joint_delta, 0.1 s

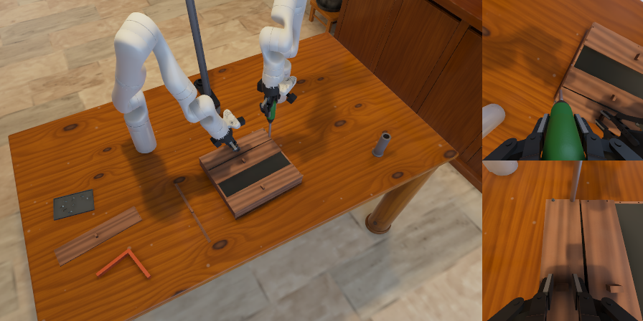R joints 17 30 -27 131 -49 10 104, 291 -16 846, -3 42 -91, 100 8 0, 27. L joints 18 6 -24 117 4 57 -74, 297 138 986, 2 1 -100, 50 -86 0, 38. Camera 1078 -391 1966, -51 27 -82, 45 89 1

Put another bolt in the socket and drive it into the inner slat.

L503509500510505483494462
